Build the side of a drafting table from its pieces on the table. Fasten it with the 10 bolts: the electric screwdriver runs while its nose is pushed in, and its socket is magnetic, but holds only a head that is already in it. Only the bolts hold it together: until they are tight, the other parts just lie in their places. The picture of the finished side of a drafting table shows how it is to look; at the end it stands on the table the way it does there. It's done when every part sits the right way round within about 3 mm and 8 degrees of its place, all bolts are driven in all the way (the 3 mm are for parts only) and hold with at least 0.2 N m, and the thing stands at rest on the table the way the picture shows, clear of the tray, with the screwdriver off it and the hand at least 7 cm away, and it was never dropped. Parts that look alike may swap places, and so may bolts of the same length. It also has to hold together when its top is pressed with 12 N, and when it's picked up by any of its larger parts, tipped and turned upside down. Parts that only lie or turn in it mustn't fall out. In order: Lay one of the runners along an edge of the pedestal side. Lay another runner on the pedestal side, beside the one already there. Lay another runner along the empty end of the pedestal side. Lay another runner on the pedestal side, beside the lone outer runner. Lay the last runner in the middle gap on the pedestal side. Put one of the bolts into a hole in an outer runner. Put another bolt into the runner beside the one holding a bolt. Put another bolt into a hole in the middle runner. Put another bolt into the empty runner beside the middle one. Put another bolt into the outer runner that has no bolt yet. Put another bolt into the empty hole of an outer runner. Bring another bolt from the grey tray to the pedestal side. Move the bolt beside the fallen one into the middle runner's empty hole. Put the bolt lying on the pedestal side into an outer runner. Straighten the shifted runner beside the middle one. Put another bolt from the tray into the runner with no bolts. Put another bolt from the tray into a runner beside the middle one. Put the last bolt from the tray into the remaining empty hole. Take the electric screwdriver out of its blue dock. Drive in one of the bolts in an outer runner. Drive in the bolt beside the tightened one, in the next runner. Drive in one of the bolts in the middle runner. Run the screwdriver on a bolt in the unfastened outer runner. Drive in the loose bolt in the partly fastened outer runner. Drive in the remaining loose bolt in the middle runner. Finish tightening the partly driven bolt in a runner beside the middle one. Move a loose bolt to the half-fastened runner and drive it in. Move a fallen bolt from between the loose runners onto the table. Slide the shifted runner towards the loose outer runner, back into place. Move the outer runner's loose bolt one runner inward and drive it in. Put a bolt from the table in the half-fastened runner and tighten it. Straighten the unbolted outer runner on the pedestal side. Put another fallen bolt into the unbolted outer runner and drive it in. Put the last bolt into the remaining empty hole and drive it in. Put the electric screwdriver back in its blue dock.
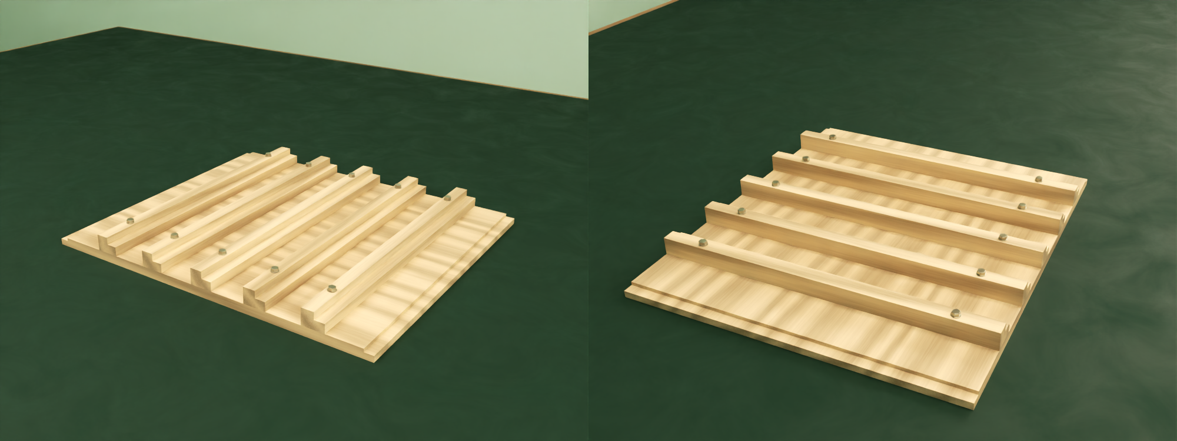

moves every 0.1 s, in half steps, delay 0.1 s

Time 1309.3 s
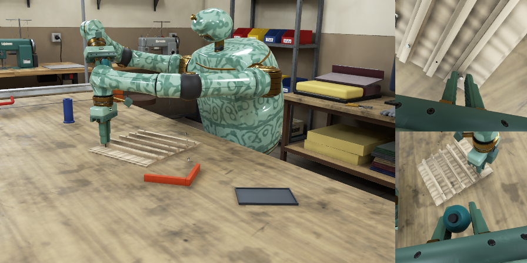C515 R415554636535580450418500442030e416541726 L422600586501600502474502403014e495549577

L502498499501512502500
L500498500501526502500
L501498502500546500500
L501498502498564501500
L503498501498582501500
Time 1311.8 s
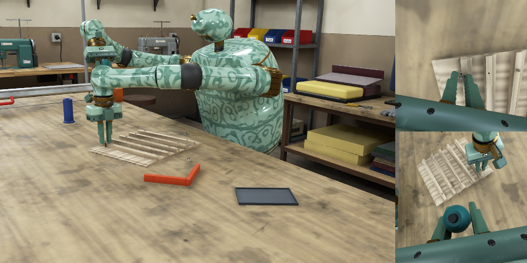C515 R415554636535580450418500442030e416541726 L423600584499600499587501549014e495542577

L501498502500602500500
L503498501500602500500
L500498500500600500500
L502498499500588500500
L503498501500574500500
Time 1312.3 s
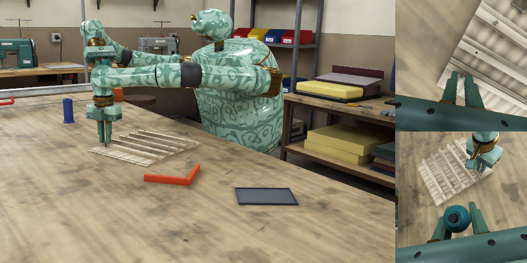C515 R415554636535580450418500442030e416541726 L422600584498600501592502460014e495540578

L503498501500556500500
L501498502500538500500
L501498502500518500500
L501498502500506500500
hold
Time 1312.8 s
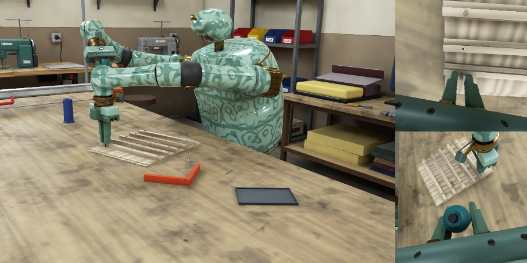C515 R415554636535580450418500442030e416541726 L422600585499600501571502429014e495540578

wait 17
L502498499
hold
hold
L503498501500500500496
hold
L500498500500500500497
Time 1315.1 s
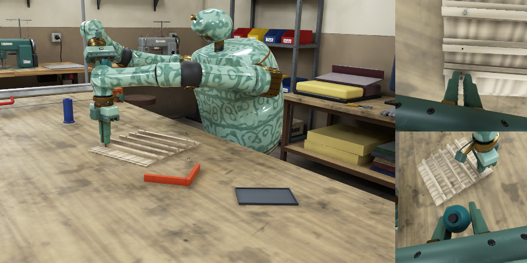C515 R415554636535580450418500442030e416541726 L422600585499600501571502429010e495540578

L500498500
L500498500500500500497
hold
hold
hold
